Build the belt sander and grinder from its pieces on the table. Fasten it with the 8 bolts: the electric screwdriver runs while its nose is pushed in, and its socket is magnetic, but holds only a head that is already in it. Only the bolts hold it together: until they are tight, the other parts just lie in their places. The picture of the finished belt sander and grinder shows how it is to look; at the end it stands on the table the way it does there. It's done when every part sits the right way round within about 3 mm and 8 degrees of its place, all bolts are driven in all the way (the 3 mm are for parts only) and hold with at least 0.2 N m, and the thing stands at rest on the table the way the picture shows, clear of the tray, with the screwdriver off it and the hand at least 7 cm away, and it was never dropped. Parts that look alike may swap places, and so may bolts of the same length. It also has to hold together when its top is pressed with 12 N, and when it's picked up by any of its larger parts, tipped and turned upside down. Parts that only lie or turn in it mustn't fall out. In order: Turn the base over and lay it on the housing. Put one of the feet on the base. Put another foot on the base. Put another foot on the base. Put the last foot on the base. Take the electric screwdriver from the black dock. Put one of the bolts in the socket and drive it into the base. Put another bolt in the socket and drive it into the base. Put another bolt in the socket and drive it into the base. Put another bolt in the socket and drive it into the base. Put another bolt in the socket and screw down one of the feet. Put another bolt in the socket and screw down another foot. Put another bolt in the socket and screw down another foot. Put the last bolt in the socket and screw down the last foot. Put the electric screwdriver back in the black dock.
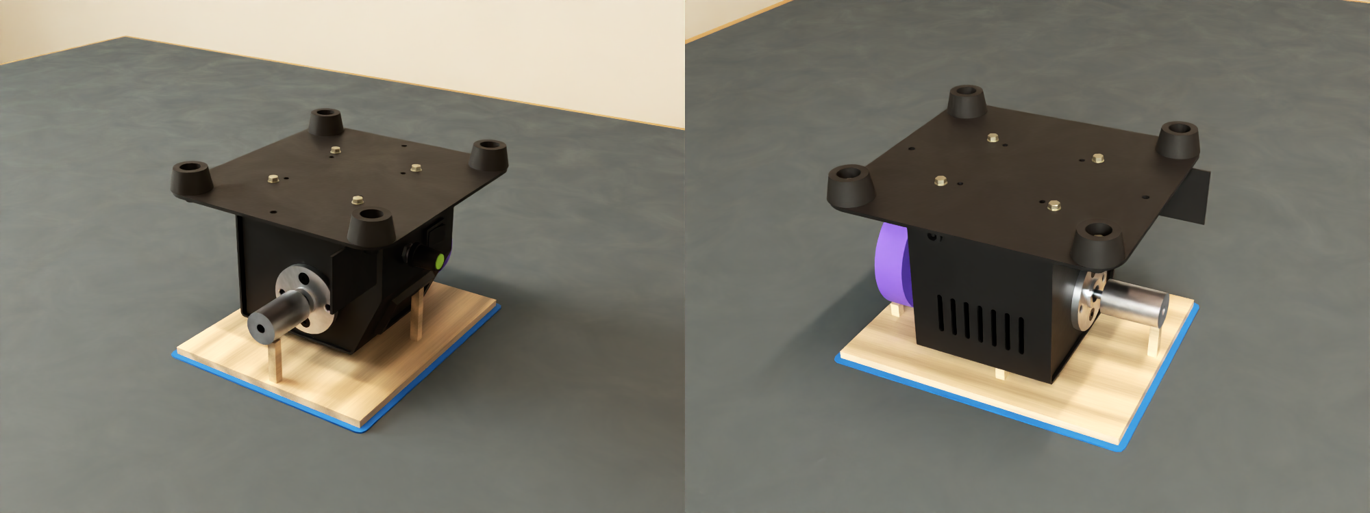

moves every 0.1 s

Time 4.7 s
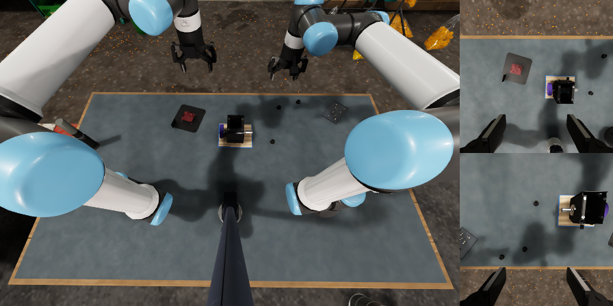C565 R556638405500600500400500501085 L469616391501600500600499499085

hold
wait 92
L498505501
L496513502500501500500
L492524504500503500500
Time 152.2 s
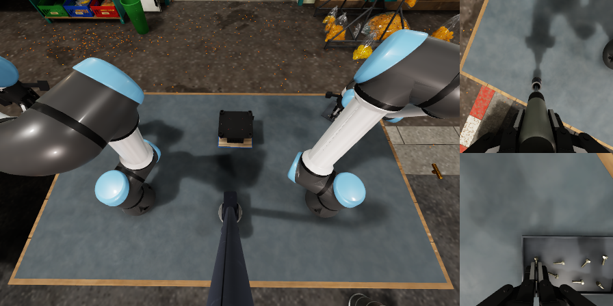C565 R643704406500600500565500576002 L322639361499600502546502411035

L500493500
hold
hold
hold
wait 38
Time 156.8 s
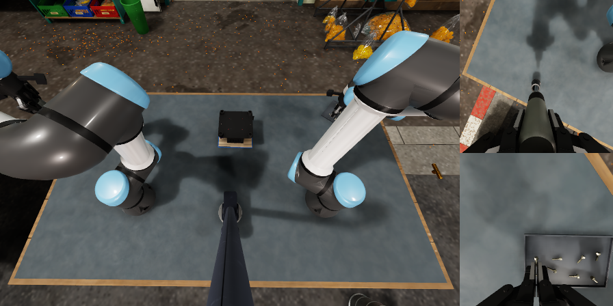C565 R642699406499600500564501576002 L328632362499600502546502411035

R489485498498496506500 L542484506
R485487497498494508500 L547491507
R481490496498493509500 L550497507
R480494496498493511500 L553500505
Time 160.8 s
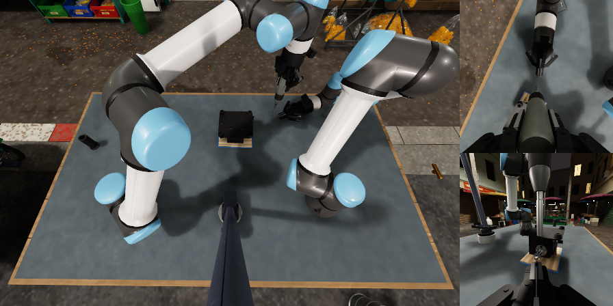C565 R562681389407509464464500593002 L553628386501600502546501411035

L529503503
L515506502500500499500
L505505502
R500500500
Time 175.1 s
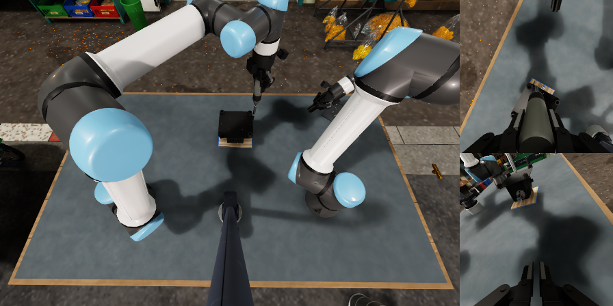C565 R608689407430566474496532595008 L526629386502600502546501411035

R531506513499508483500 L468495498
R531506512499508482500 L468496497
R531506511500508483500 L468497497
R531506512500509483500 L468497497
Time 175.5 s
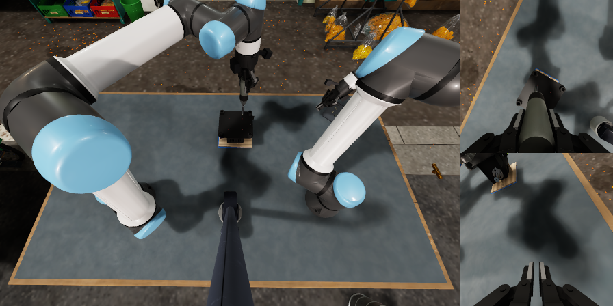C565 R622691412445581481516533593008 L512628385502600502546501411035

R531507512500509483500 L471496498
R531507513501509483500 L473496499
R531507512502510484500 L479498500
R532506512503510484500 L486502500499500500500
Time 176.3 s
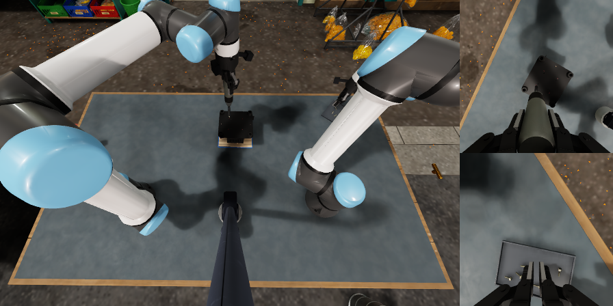C565 R650696423484599495554513583008 L498630384502600501546500411035

R526505509503509486500 L500504500
R520504507503507489500 L500501500
R512503505502504493500
hold
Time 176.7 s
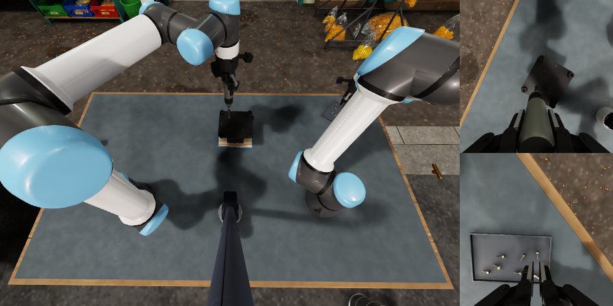C565 R659698426499600500563501577008 L498631384502600501546500411035

R500501501500500499500
hold
hold
hold
hold
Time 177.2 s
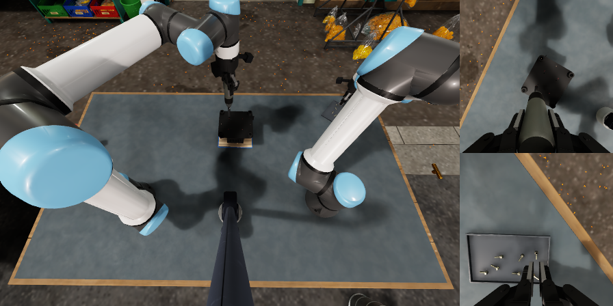C565 R659698426500600500564500577008 L498631384502600501546500411035

hold
hold
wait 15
L500501500
L500503499
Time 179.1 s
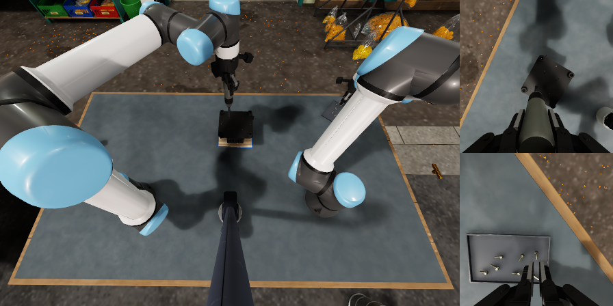C565 R659698426500600500563500577008 L498632384502600501546500411035

L500502500
L500500500
L500500500
hold
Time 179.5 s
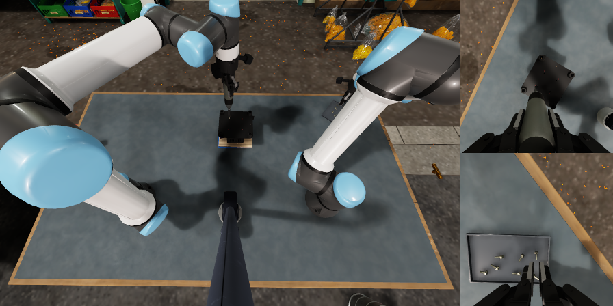C565 R659698426500600500563500577008 L498633384502600501546500411035

L500500500
L499501500
hold
L500500500
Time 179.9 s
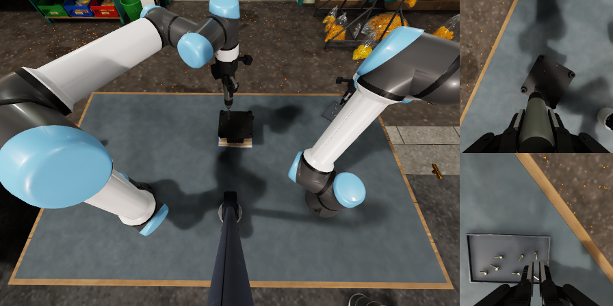C565 R659698426500600500563500577008 L497633384502600501546500411035

hold
L500500500
L500499500
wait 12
L500498500
L500497500
L499497501
hold
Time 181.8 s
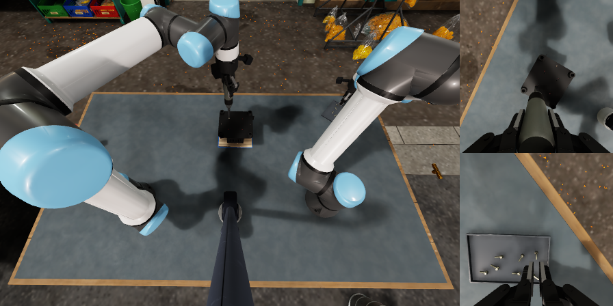C565 R659698426500600500563500577008 L497633384502600501546500411035

L499501501
L499502501
hold
L499500500
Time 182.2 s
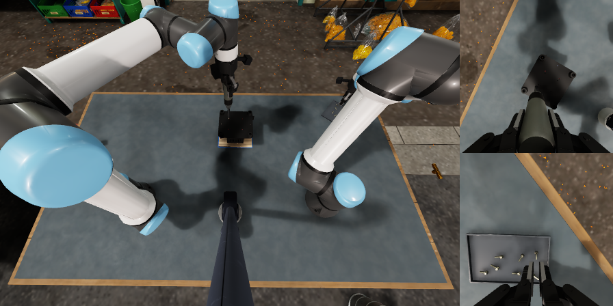C565 R659698426500600500563500577008 L497634385502600501546500411035

hold
L500500500
L500499500501500501500
hold
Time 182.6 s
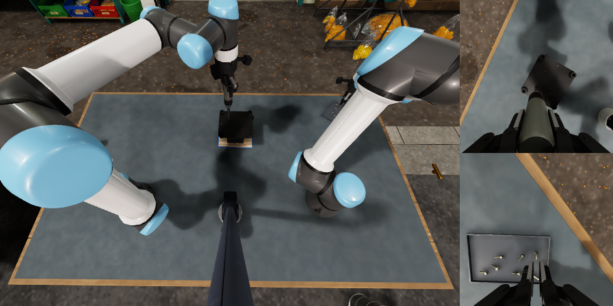C565 R659698426500600500563500577008 L497634385502600501546500411035

hold
hold
hold
hold
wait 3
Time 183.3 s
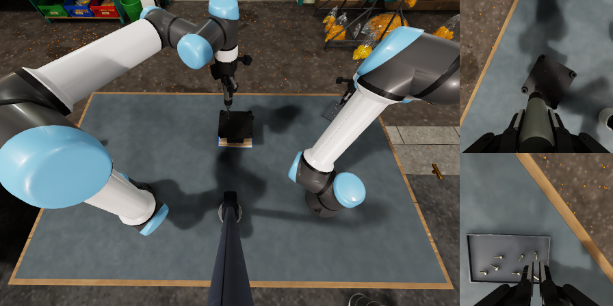C565 R659698426500600500563500577008 L497634385502600502546500411035

L500500501
L500501501
L499502500
L499502500
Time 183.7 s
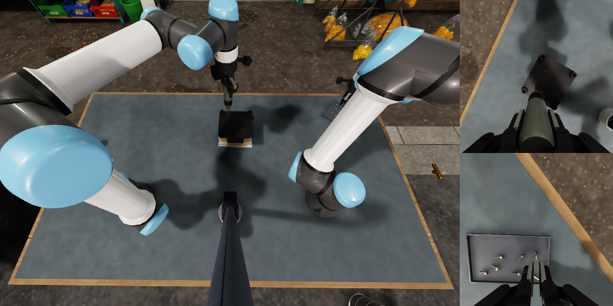C565 R659698426500600500563500577008 L497635385502600501546500411035

L500502500
hold
hold
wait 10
L499501500
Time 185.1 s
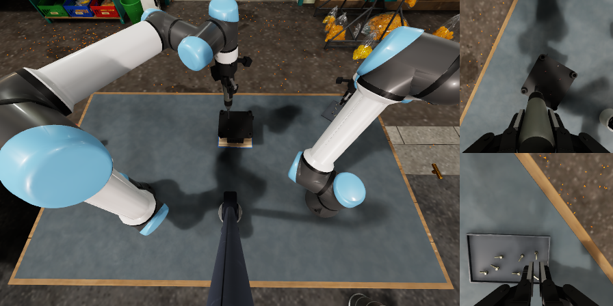C565 R659698426500600500563500577008 L497635385502600502546500411035

hold
L500502501
L500503501
hold
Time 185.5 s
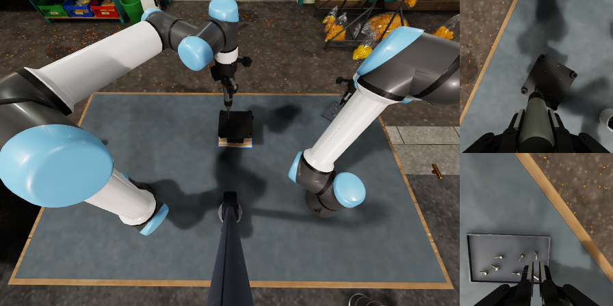C565 R659698426500600500563500577008 L497636385502600501546500411035

hold
L500503500
hold
hold
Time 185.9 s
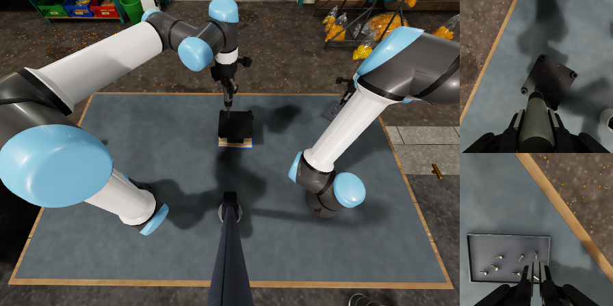C565 R659698426500600500563500577008 L497636385502600501546500411035

hold
hold
L499503500
hold
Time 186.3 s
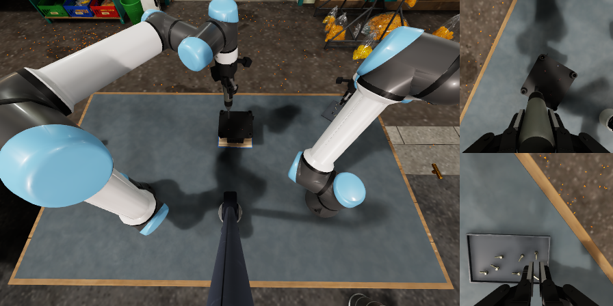C565 R659698426500600500563500577008 L497636385503600501546500411035

hold
hold
L500503501
hold
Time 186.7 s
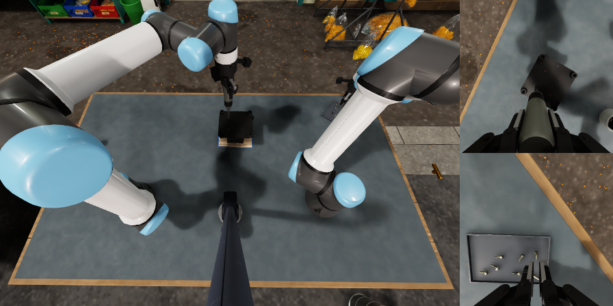C565 R659698426500600500563500577008 L497636385503600501546500411035

hold
L499503500
hold
hold
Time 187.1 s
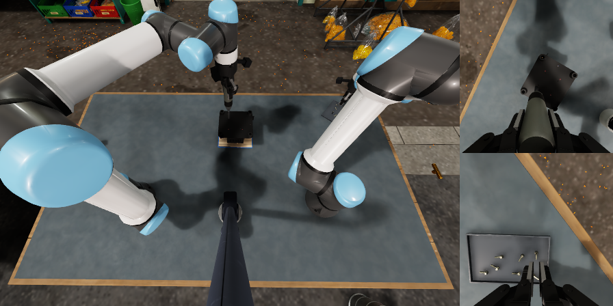C565 R659698426500600500563500577008 L497636385503600501546500411035

hold
hold
hold
L499503501
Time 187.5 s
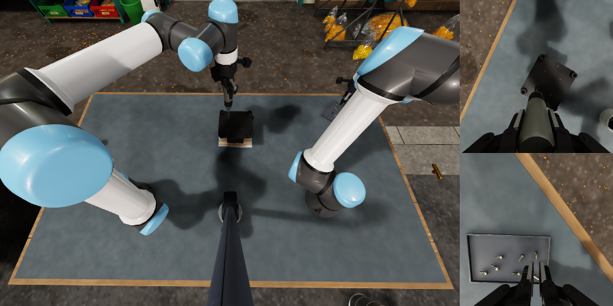C565 R659698426500600500563500577008 L497636385503600501546500411035

hold
hold
L500503500
hold
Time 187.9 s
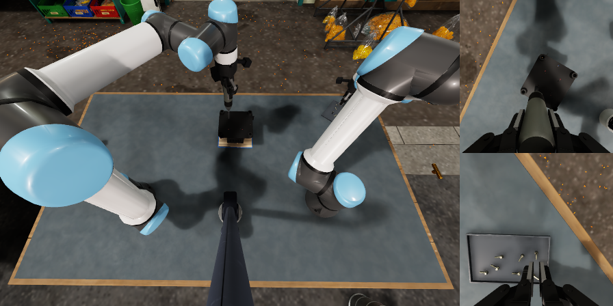C565 R659698426500600500563500577008 L497637385503600501546500411035

hold
hold
L499503501
hold
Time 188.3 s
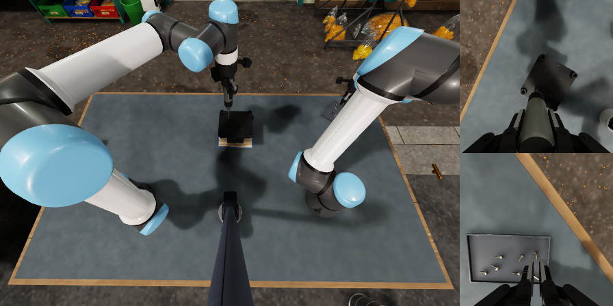C565 R659698426500600500563500577008 L497637385503600501546500411035

L499503500
hold
L500503500
hold
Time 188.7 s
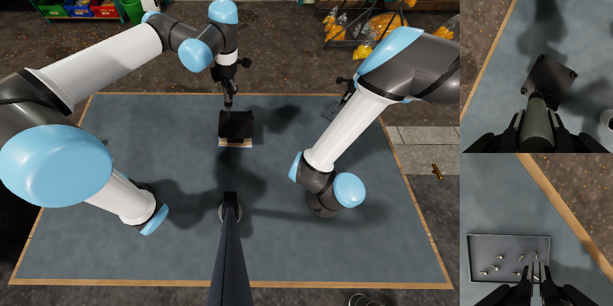C565 R659698426500600500563500577008 L497637385503600501546500411035

hold
L499503501
hold
hold
